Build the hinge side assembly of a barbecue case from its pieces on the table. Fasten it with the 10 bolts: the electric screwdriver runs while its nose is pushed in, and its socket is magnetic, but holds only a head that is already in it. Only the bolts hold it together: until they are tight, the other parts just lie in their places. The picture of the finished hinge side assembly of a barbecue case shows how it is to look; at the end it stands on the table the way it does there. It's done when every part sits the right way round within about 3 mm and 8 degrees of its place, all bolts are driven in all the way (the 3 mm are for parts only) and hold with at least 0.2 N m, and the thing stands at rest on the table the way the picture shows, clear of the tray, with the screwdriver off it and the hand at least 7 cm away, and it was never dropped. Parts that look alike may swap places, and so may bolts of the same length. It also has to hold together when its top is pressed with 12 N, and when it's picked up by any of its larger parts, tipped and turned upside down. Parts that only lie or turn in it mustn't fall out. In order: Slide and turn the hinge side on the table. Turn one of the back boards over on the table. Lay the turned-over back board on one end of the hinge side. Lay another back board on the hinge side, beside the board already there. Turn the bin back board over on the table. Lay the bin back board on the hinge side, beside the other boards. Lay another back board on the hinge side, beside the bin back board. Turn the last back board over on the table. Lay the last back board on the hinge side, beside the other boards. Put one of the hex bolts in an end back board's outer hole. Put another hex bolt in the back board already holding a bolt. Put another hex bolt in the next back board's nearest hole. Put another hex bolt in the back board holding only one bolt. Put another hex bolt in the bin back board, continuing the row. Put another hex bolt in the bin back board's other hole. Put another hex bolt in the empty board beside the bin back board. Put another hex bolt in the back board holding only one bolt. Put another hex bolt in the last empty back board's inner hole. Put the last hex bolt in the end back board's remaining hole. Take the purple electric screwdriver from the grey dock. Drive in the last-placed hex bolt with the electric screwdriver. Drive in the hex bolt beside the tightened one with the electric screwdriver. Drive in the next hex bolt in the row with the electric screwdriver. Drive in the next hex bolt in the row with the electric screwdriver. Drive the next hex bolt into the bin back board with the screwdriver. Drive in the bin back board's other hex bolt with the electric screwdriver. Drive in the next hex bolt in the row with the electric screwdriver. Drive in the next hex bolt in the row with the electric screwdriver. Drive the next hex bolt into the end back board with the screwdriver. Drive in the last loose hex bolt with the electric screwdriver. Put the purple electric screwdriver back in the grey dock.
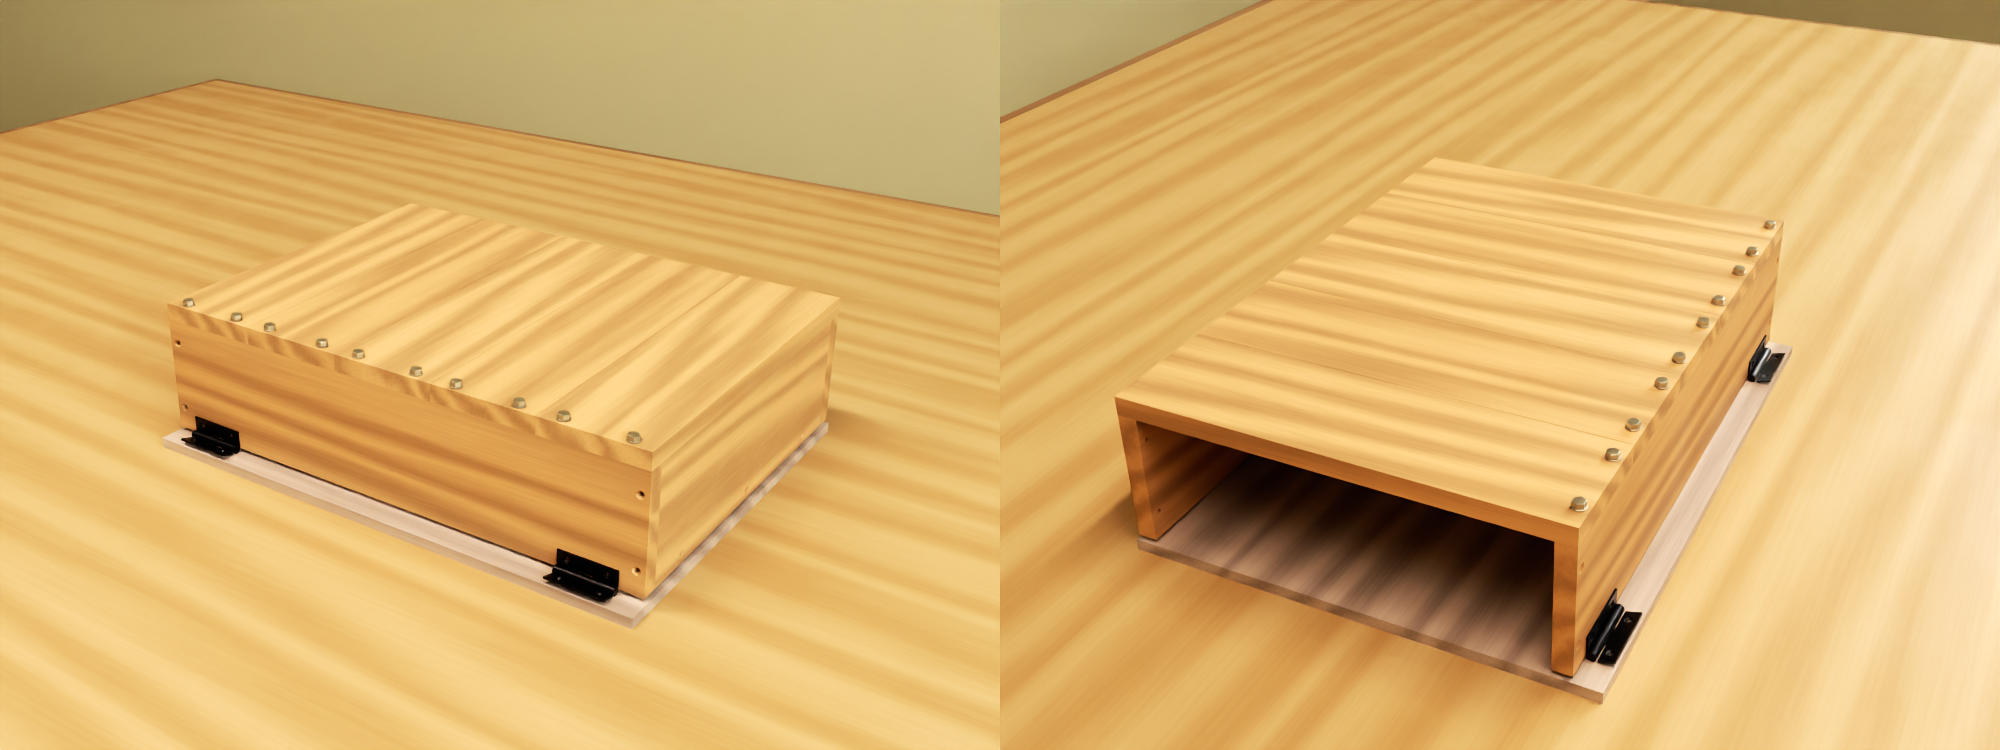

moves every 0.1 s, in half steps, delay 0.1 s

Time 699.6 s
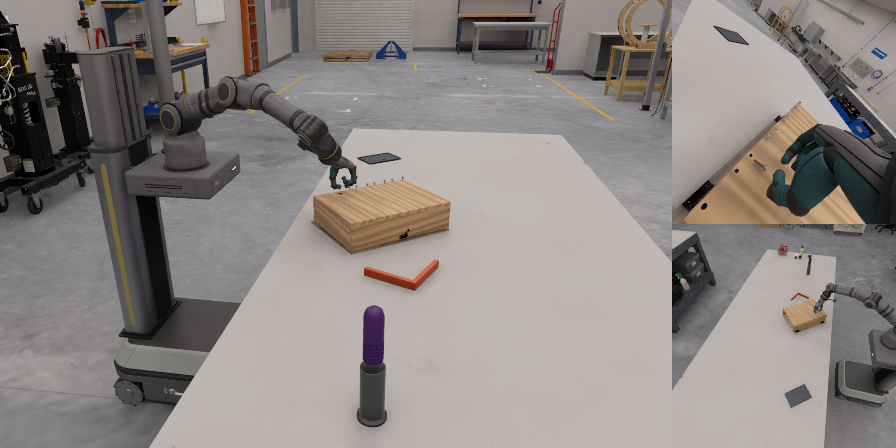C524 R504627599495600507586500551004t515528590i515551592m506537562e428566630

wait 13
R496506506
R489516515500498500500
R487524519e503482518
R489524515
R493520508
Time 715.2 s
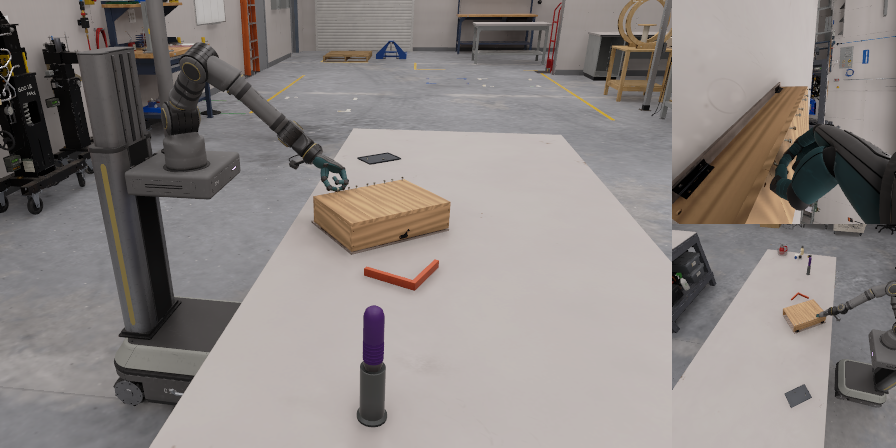C524 R501632605520574436595500531000t515535590i516545591m505537560e406544626

R500500502475498490500
R500500502475500490500
R498500504473500490500
R500502504474500492500
R500502504474500492500
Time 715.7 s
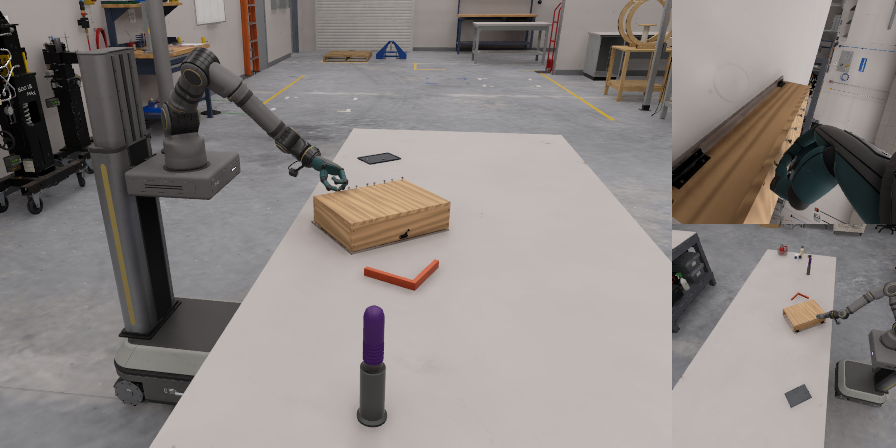C524 R501631605525558423595500531000t515535590i516545591m505537560e407547623

R500502502474500492500
R498502504477500490500e516518493
R498504502478500493500
R500502502480500493500
R500502502484500495500
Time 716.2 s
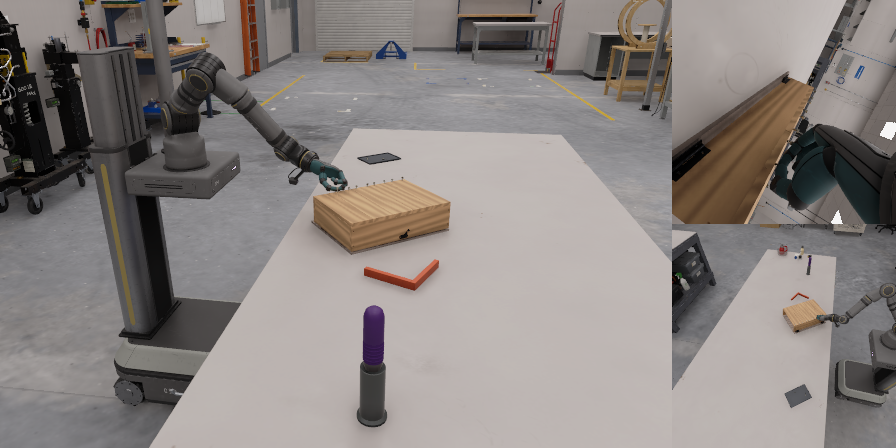C524 R500631605528541414595500531000t515535590i516545591m505537560e411550623

R500502502490500497500
R500502500494500498500
hold
hold
hold
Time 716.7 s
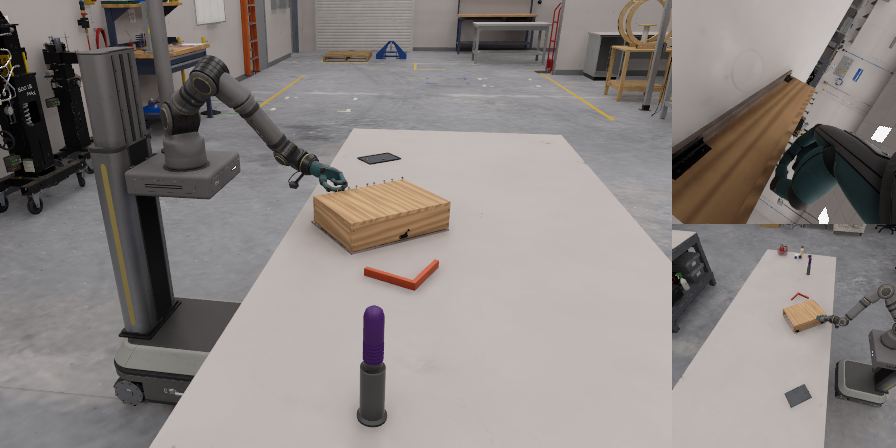C524 R501632606529535411595500531000t515535590i516545591m505537560e413552623

hold
hold
hold
hold
hold
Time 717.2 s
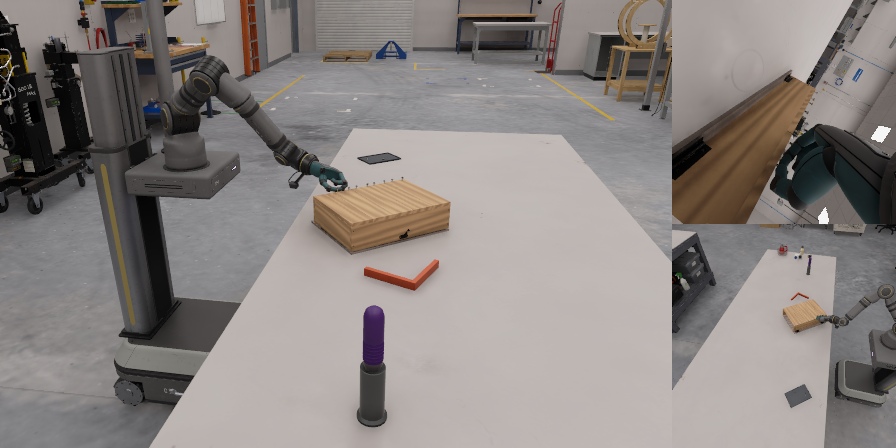C524 R501632606529535411595500531000t515535590i516545591m505537560e413552623

Rt500499500i500501500
Rt500498500i500502500
hold
Rt500498500m500500501
Rt500496500i500504500m500500502
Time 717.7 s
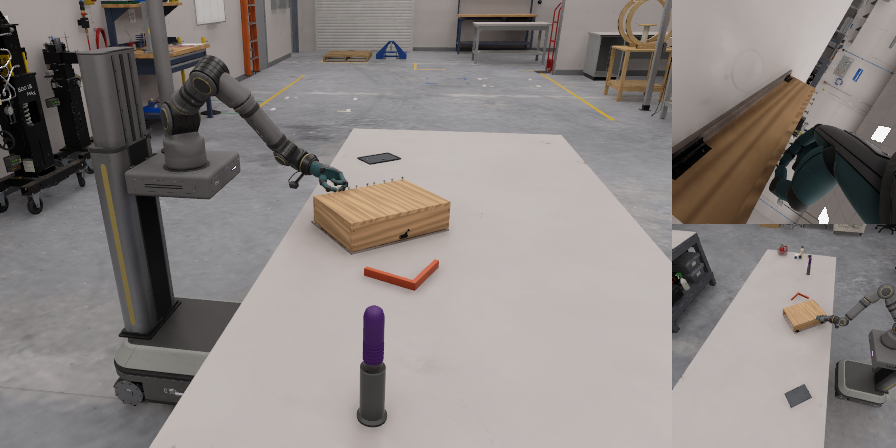C524 R501632606529535411595500531000t515533590i516547591m505537560e413552623

Rt500495500i499504500
hold
hold
R500498502502500502500i500501500m500500501
R495492510510500505500
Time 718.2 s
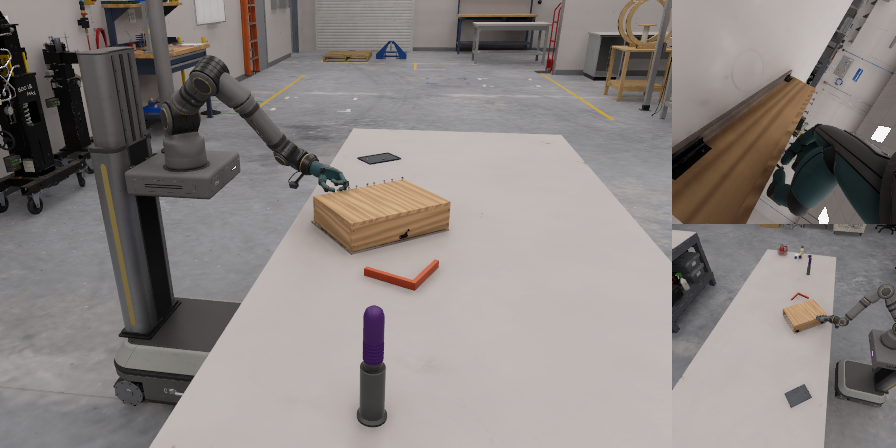C524 R501632606529535411595500531003t515528590i515551591m505537562e413552623

R495488516518500507500
R495484512527500510500
R500484504533500510500
R500482496537500512500e468472504
R502484496537500512500
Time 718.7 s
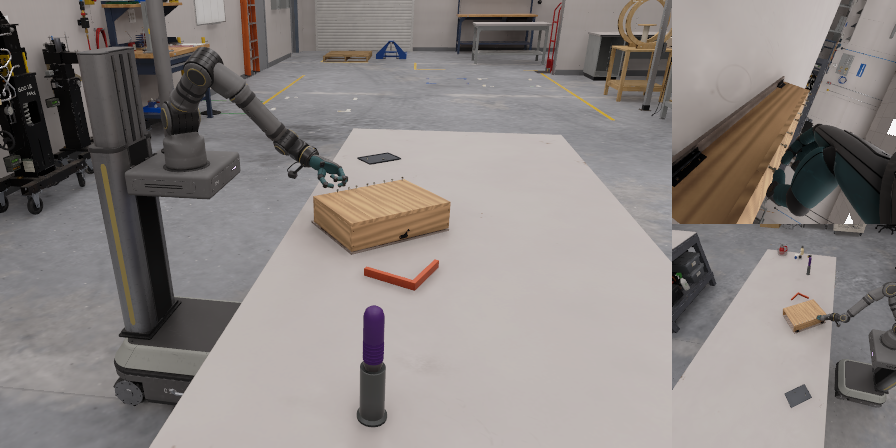C524 R500629608527552419595500531003t515528590i515551591m505537563e409547625

R502484494537500514500
R502484494535500512500
R502484494533500512500
R502488496528500508500
R502492498518500505500
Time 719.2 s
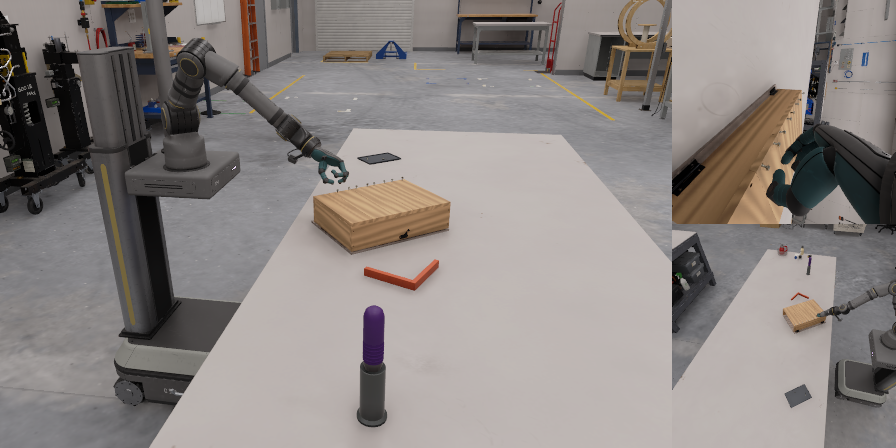C524 R500627607520574436595501531003t515528590i515551591m505537563e404541628

hold
hold
hold
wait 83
R498500506500496502500
R495502520500488506500
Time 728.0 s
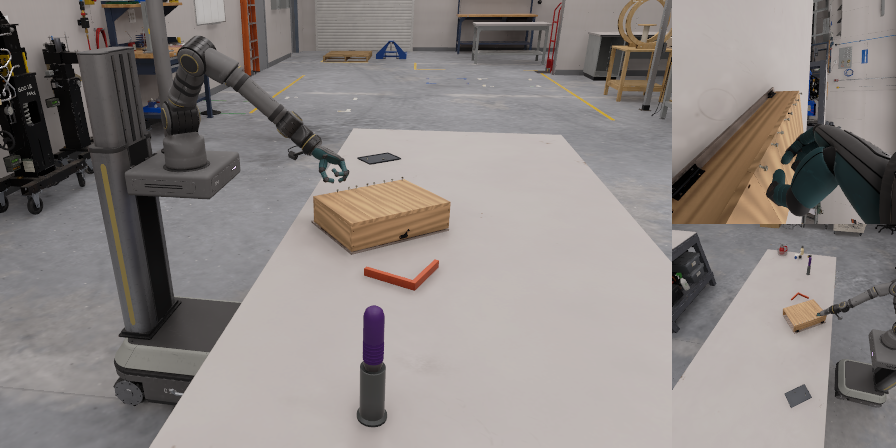C524 R500626608519578440595500531003t515528590i515551591m505537563e404540630

R490504535501478510500
R487508547501470512500
R484510555501464516500
R484512559501462518500
R486510561501462518500
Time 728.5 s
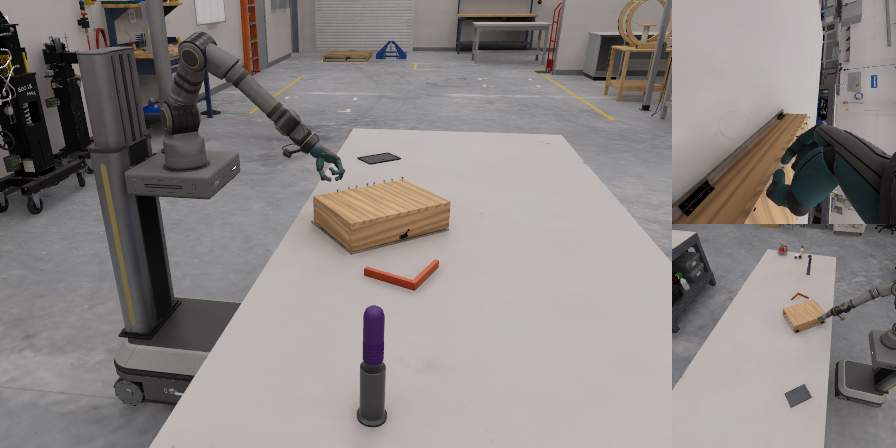C524 R497628617524580445586508550003t515528590i515551591m505537563e404537634

R486508561503462516500
R484508561503460516500e511490545
R482508559503460518500
R484508559501462518500
R484510559501462518500
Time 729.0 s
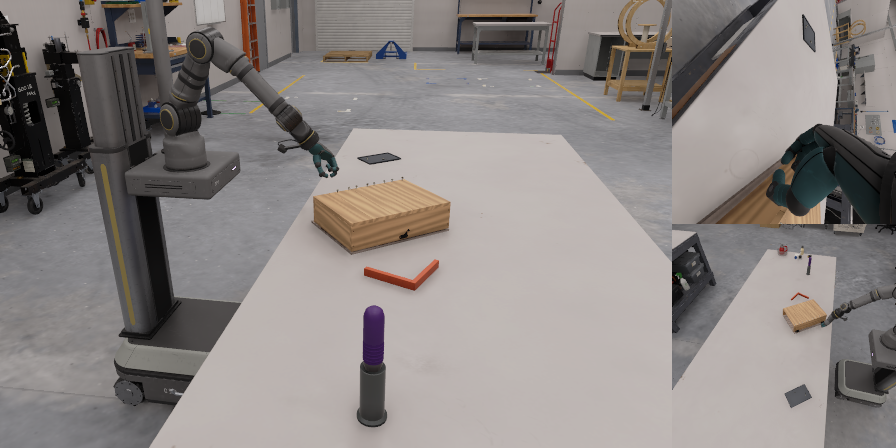C524 R494630631529584455565518574003t515528590i515551591m505537563e407534644

R486510559501462518500
R486510561503460518500
R486510561503460518500
R484512561503462518500
R484510561501462516500
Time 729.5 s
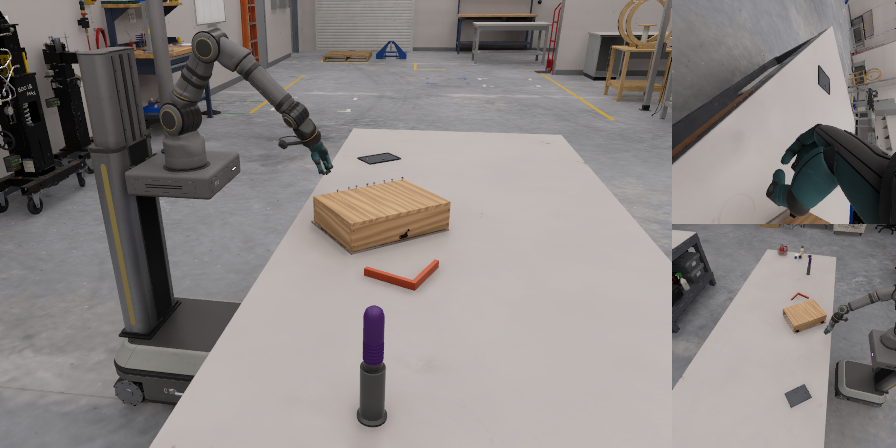C524 R491632645529589465537524590003t515528590i515551591m505537563e410534649

R484508559501462516500
R486508561501460516500
R486508561501460518500
R484510561501460518500
R484510561501462518500
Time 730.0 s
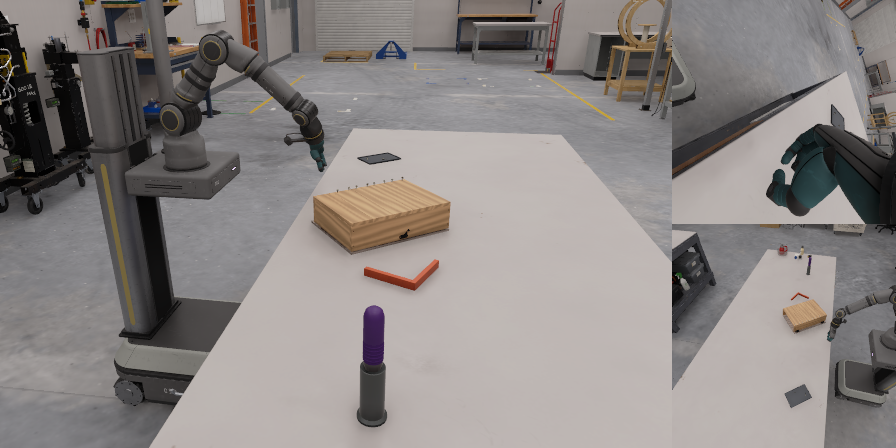C524 R487634660527593474504526596003t515528590i515551591m505537563e414536651

R484510561503462518500
R486510561503462518500
R486510561501460518500
R486510561501460516500
R486510561501462516500
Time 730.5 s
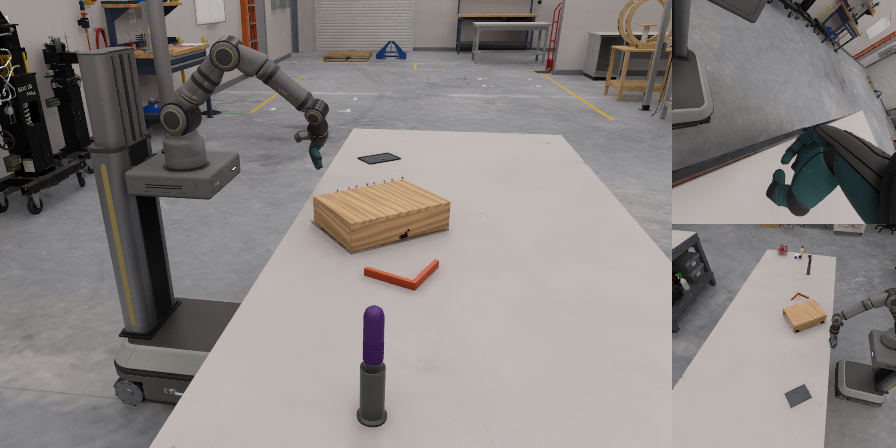C524 R484637674520596482472523593003t515528590i515551591m505537563e420541654

R486510561503462516500
R486512561501462518500
R486510561501462518500
R486510561501462518500
R488508561503462516500
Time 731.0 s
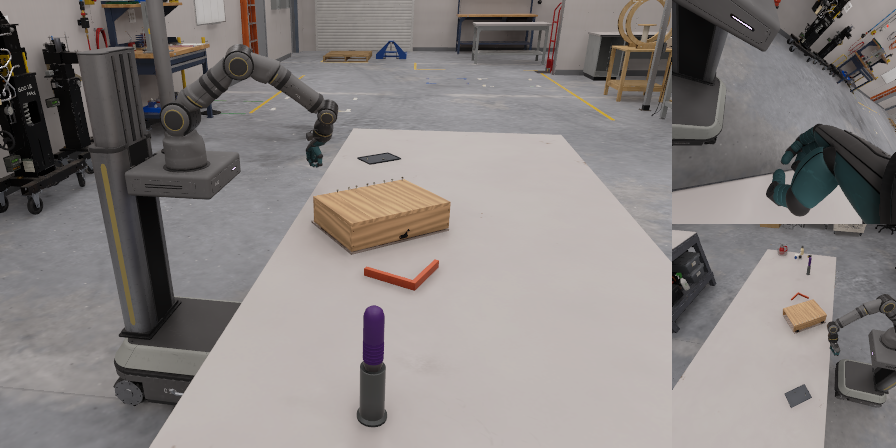C524 R481639688512599488442516580003t515528590i515551591m505537563e428548659

R488510559503460516500
R486508559501462516500
R486508557501464516500
R487508553501466514500
R489508545501470512500
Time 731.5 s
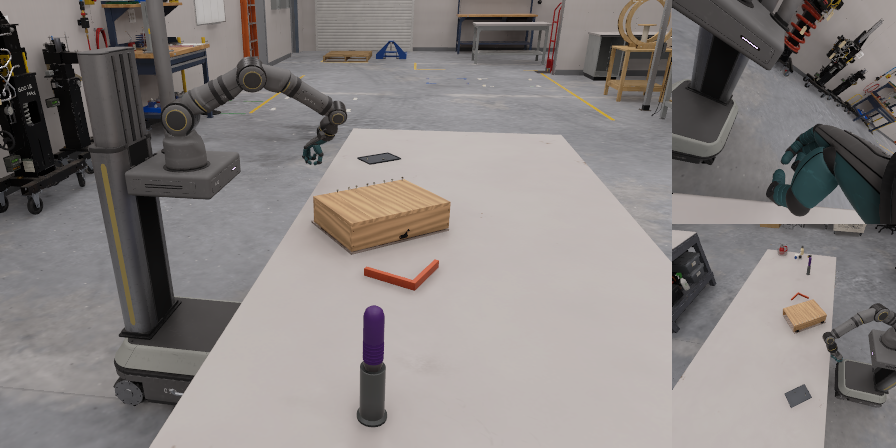C524 R478641702502600492420506559003t515528590i515551591m505537563e434558667

R491506540501474512500
R494504528501482508500
hold
R498500504
R498500500500500500500
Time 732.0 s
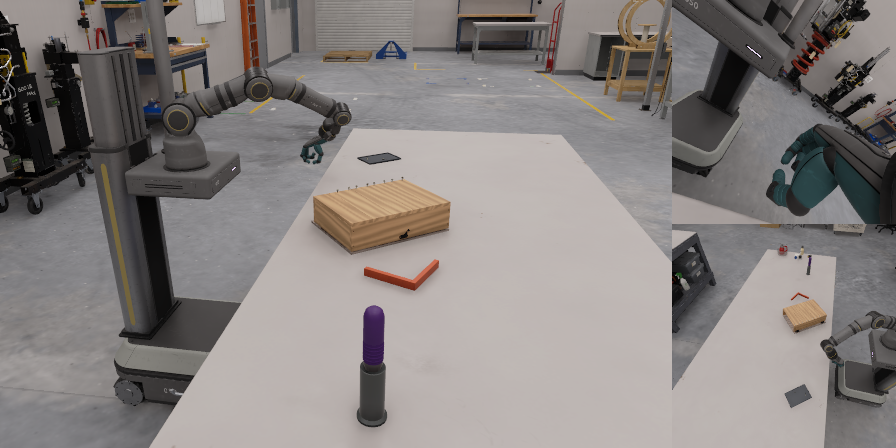C524 R476643709496600492411500546003t515528590i515551591m505537563e438566673

hold
hold
hold
B501501500
B505507500
B512516500
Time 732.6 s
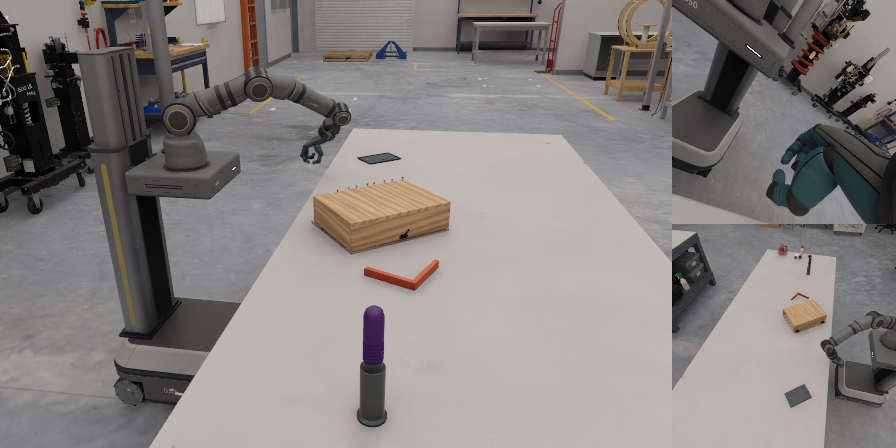C524 R476643709496600492411500546003t515528590i515551591m505537563e438566674

B519526500
B525535500
B531543500
B535548500
B538552500
